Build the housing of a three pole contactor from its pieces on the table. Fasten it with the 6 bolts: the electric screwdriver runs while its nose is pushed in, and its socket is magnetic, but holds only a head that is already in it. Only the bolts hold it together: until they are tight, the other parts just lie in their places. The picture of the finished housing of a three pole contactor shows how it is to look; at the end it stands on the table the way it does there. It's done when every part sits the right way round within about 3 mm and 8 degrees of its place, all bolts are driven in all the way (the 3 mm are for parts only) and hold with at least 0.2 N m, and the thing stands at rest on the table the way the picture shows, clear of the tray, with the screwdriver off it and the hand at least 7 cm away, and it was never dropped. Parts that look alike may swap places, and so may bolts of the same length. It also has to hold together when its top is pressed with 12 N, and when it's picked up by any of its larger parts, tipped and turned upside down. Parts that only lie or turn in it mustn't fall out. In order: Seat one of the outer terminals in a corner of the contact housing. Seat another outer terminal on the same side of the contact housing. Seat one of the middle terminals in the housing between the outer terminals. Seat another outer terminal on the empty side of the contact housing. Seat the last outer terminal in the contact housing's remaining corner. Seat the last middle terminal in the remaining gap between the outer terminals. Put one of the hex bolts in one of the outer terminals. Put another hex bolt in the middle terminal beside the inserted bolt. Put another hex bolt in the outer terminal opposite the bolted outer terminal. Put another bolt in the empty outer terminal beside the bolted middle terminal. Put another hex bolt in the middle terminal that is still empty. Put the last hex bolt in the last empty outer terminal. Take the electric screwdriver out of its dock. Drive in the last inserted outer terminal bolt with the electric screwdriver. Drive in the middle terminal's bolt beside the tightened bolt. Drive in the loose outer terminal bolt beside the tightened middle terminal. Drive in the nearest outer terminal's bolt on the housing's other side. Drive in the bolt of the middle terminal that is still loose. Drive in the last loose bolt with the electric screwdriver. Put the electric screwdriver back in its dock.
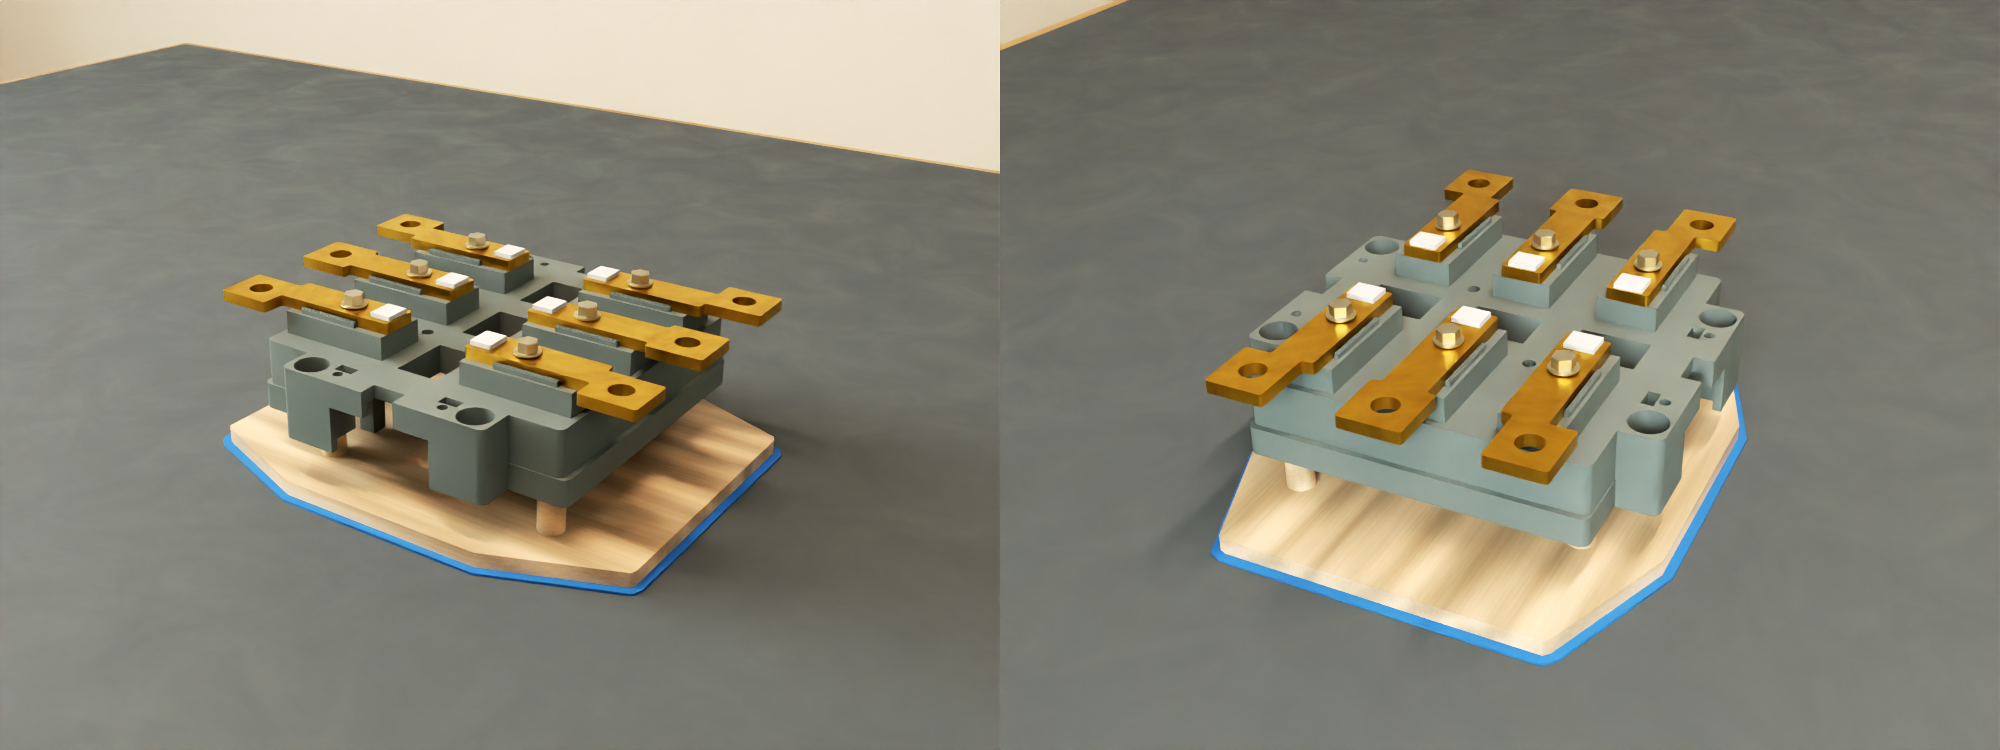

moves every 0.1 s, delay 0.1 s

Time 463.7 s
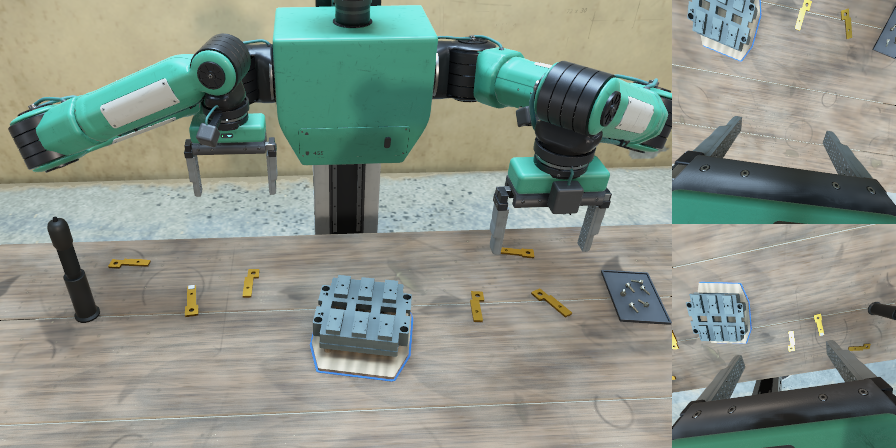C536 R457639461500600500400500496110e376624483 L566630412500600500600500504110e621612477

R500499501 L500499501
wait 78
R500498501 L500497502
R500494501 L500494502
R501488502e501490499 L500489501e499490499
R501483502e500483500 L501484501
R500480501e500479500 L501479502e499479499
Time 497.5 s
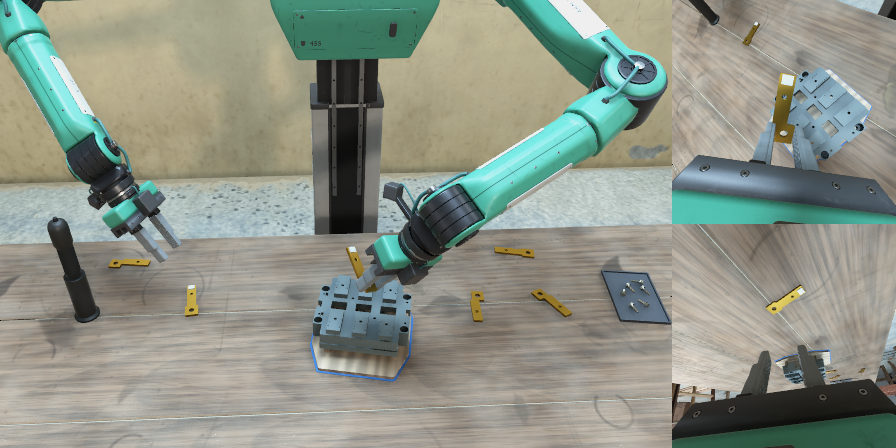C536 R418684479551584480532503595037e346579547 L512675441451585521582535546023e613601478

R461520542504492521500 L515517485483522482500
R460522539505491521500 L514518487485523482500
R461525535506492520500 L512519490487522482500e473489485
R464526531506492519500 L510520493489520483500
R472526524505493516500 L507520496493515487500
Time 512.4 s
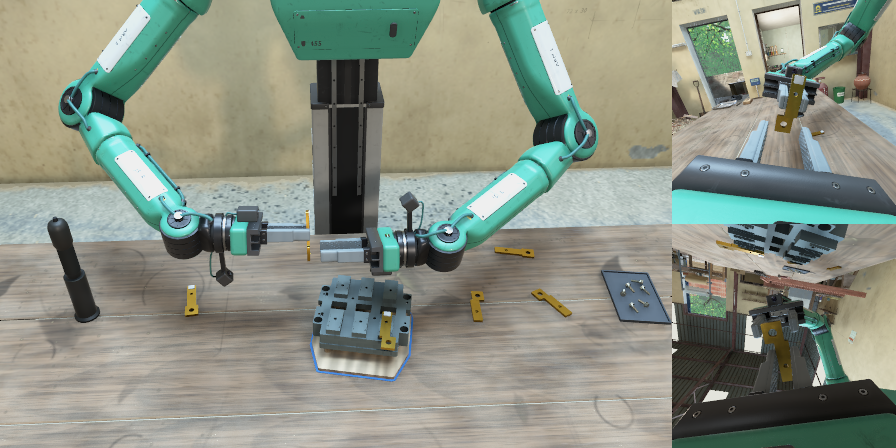C536 R487662464600503504496534594018e376635533 L491669460400501496496534594042e613648523

L489500500
L486500501
L488499501
L492497501
L497498501
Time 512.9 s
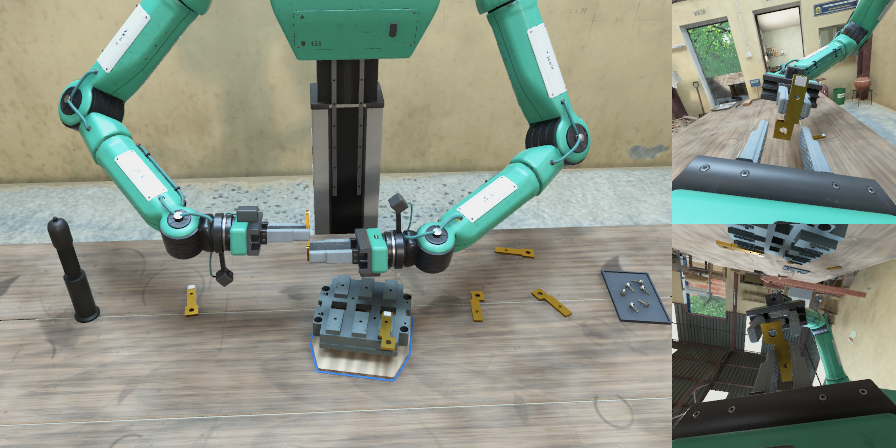C536 R486662464600503504496534594018e376635533 L485669460400500496496534594042e609649522

L499499501
L500499501500500500460
L500499501500500500460
L501499501500500500472
hold
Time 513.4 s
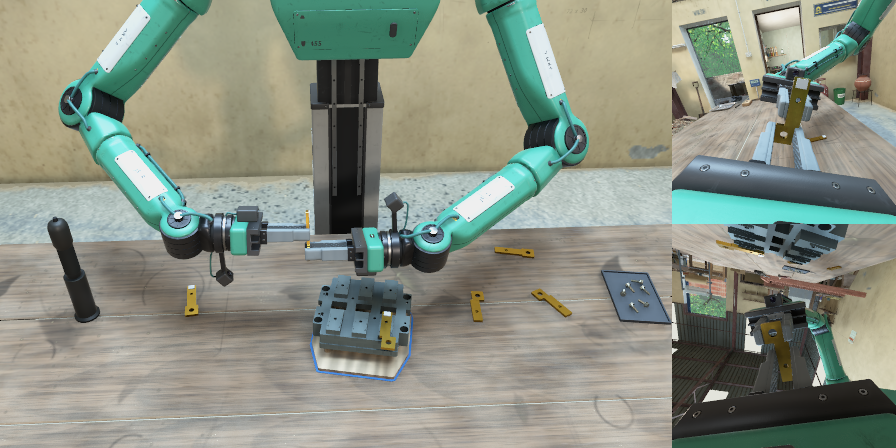C536 R487662464600502504496534594018e376635533 L484669460400500496496534594023e608649521

hold
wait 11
R500499501500500500519
hold
hold
hold
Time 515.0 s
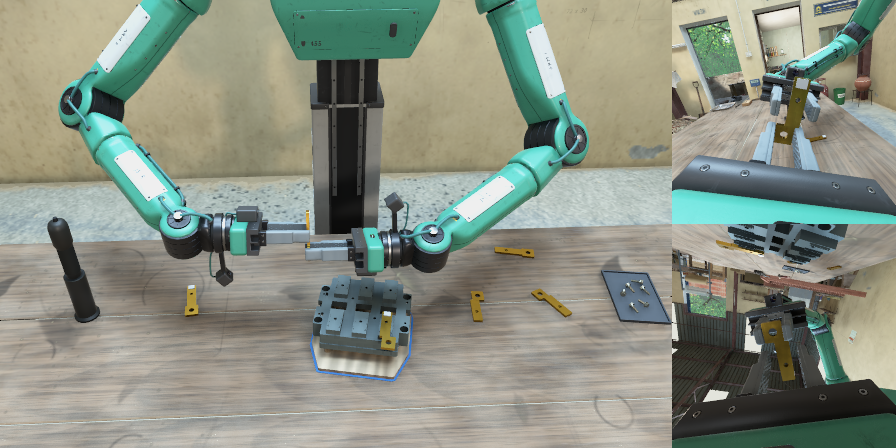C536 R486662464600502504496534594037e376635533 L484669460400500496496534594023e609649521

R500499501
R496499501 L503499501
R489499501498500502500e492492500 L506499500
R478502501494500507500 L511499498496501496500
R468505501489499512500 L516500495492501490500
R464509502483497517500 L517500491486502483500e527468470
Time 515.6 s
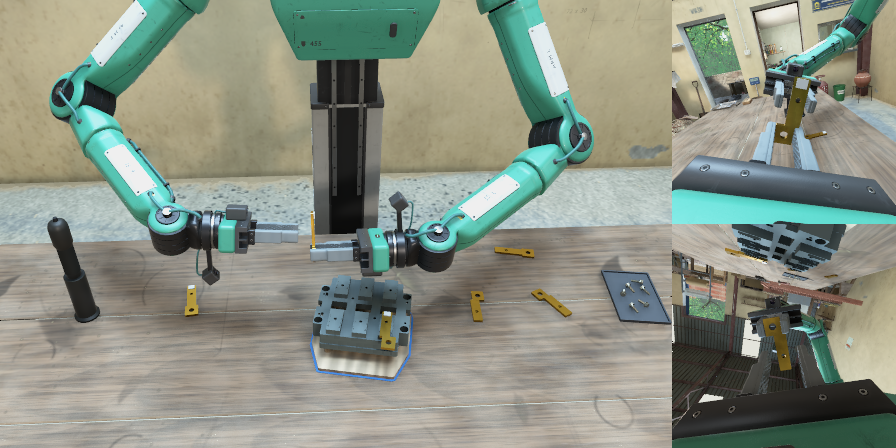C536 R480663464600509503493539592037e373632533 L488669459400504496498537593023e610648521

R464511503479495521504 L515500487481504477500
R465514503478493524500 L510500484478507473500
R465517503478491525500 L506503482478509471500
R464519503479489525500 L503505481479511471500
R464521504480488524500 L502507481480512471500
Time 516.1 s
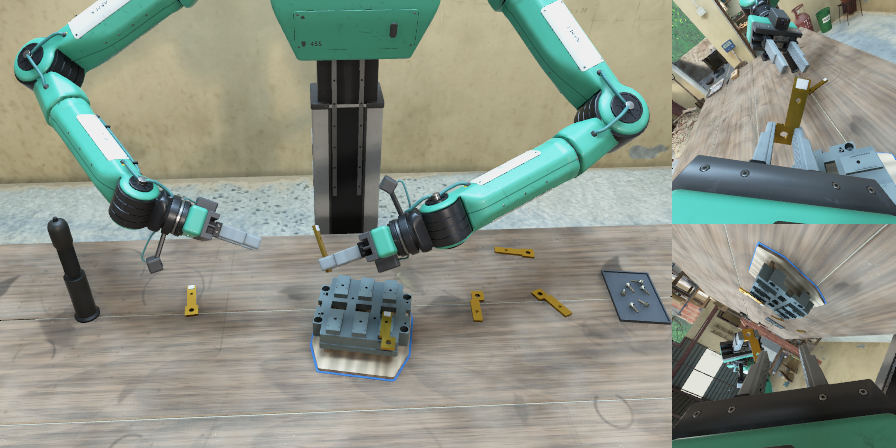C536 R461671466587549504463561570041e360615534 L493671451411545498529562573023e621625498

R465521504481486524500 L501509483482515471500
R467521504483484525500 L501510484483517471500
R468524505484483525500 L501512485485519471500
R469527507485482525500 L501515486486520471500
R471530507487481525500 L501517490489521472500
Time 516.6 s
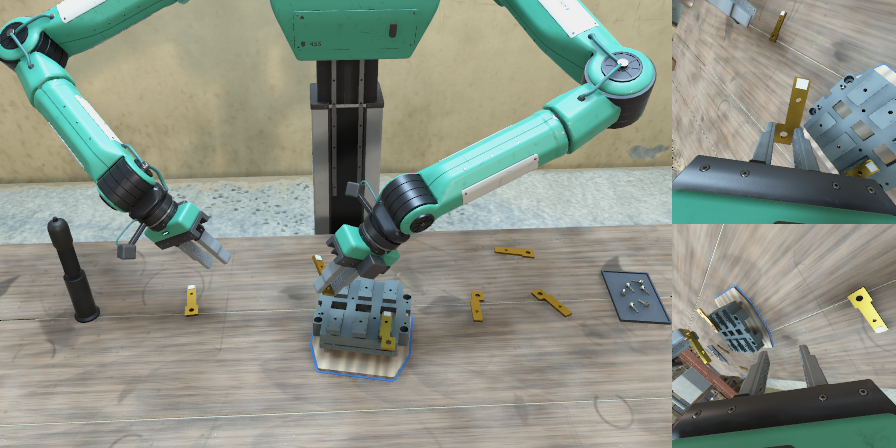C536 R444681467561579503426555539041e356605533 L493676442439580499572556541023e607599475

R472530505489480525500 L502519493491522472500
R475531504492479525500 L503519494493523473500
R478529503493479524500 L503518495495523474500
R483527502495482522500 L503518497498519478500
R488524502497485519500 L503519498499515484500
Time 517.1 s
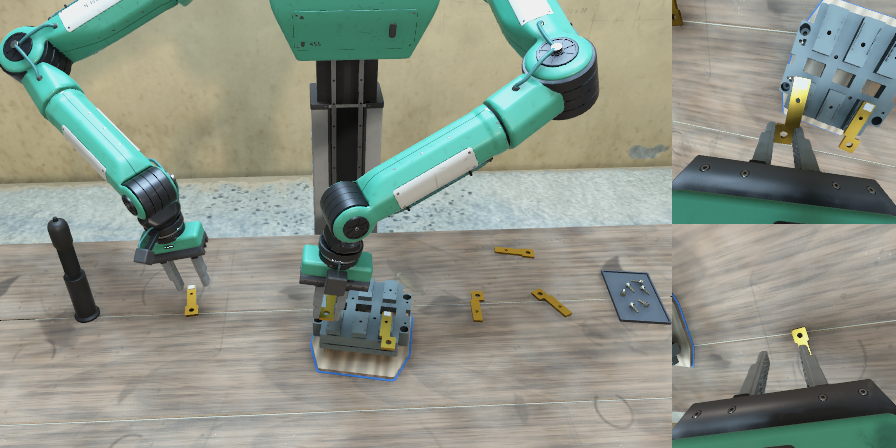C536 R429699469516599501401516495041e358608529 L494687437488599500599512495023e581590465

R494520502498489513500 L502519499500509491500
R497517502499494507500 L502517500500504496500
R500512503500497503500 L501512502
R500507502 L500507502
R501503502
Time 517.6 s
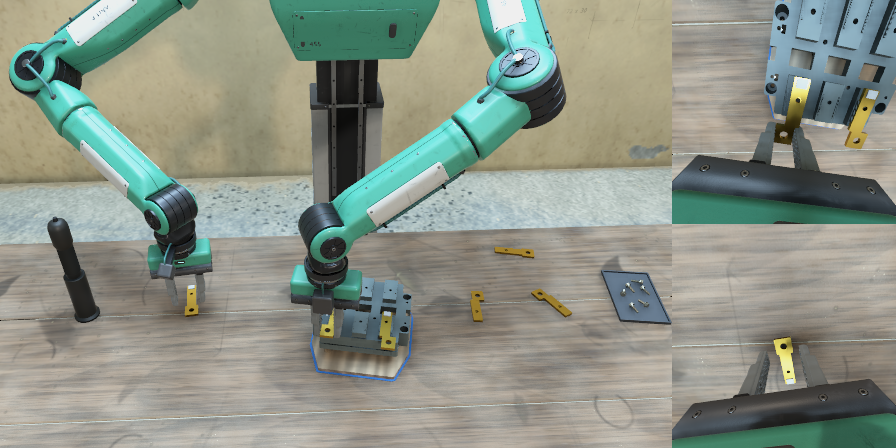C536 R426708470500600500402500481041e362614526 L494695436501600501599499484023e569594465

R501501501 L501500501
hold
hold
hold
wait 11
L501501502
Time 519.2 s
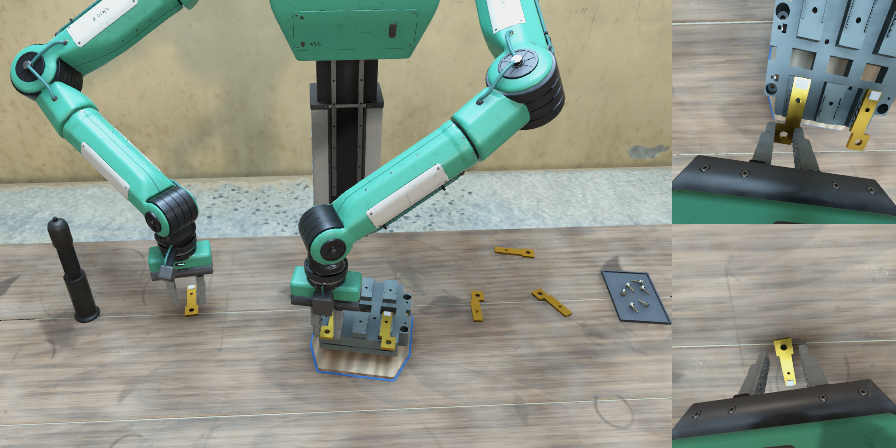C536 R426709470500600501402500481041e363615526 L494696436500600500599500484023e569595465

L502503502
L502504502500499500500
L501504501
L500503501
L500501502
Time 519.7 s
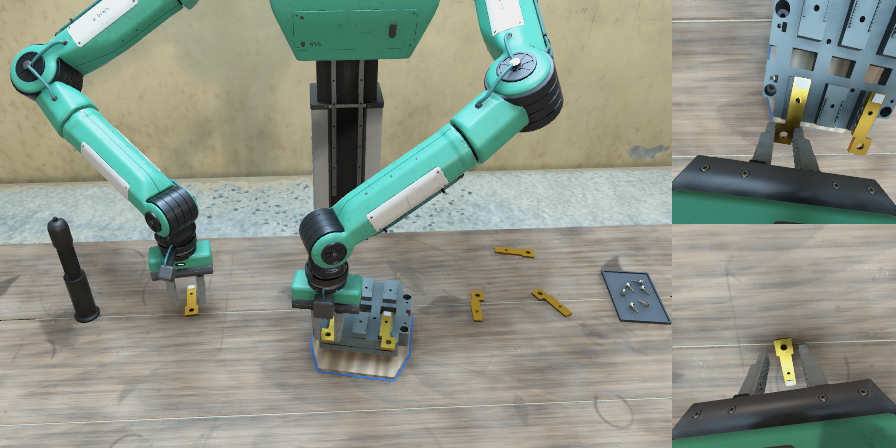C536 R426709470500600501402500481041e363615526 L494698436501600501599499485023e569596466

L499501502
L498501502
hold
hold
L501499501
L502500501
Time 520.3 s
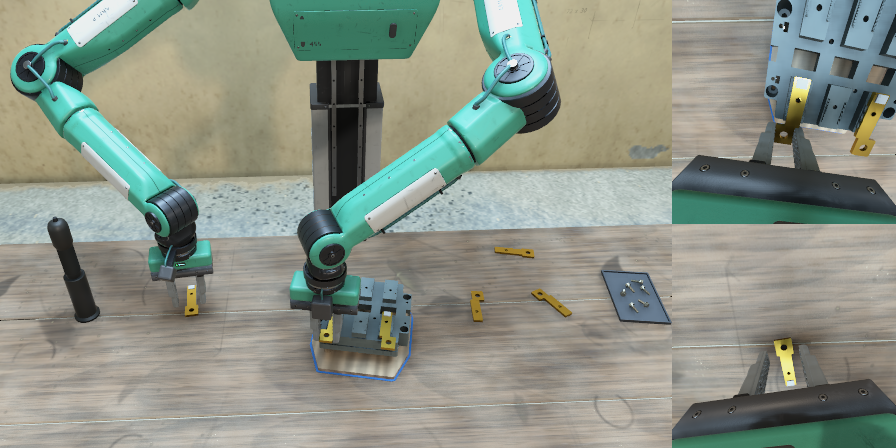C536 R426709470500600501402500481041e363615526 L494699436501600500599499485023e568596466

hold
hold
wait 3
Le501508502
hold
hold
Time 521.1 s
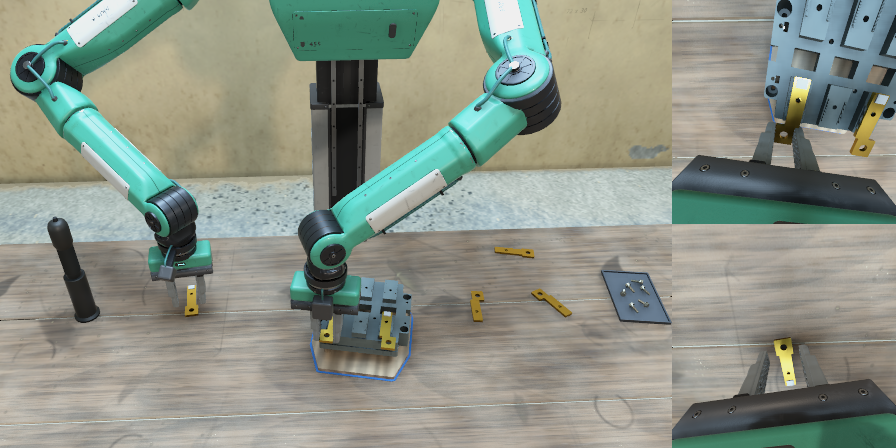C536 R426709470500600501402500481041e363615526 L494699436500600501599500485023e569597466

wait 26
L501500501500501500500
hold
hold
hold
hold
hold
hold
hold
hold
hold
hold
hold
hold
hold
hold
hold
hold
L501500500
L502500500499499500500
hold
